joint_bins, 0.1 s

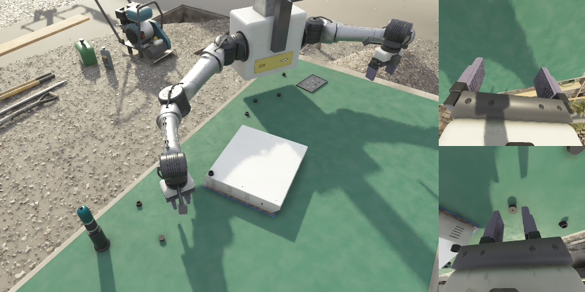R joints 76 59 -66 47 77 -94 -15, 565 -644 51, 0 1 -100, 3 -100 -1, 36. L joints 90 52 -63 113 101 -115 64, 449 263 232, 0 0 -100, 0 100 0, 94. Torso joints 151. Base. Camera 1149 -766 878, -65 29 -70, 42 91 -1

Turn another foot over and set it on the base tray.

127 128 128 128 128 129 128 98 128 128 128 128 128 128 128 255 128 128 128 128
